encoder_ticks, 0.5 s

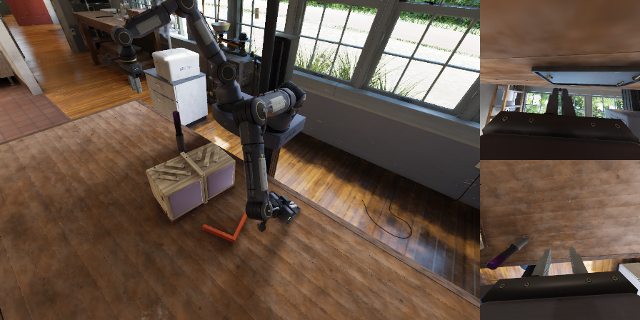R joints 20 18 3 86 -21 71 -11, 453 -399 291, 0 0 -100, 0 -100 0, 36. L joints 2 79 -51 71 -3 80 -39, 339 445 33, -82 21 -53, -25 -97 1, 6. Torso joints 536. Base. Camera 900 605 725, -59 -47 -65, -65 76 5
2275,2255,2087,3026,1806,2856,1925,36,2068,2944,1469,2856,2011,2963,1609,6,536,0,0,2048

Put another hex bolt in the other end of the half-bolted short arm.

2275,2254,2087,3025,1806,2858,1924,36,1897,2708,1472,3066,2041,2886,1571,0,535,0,0,2048
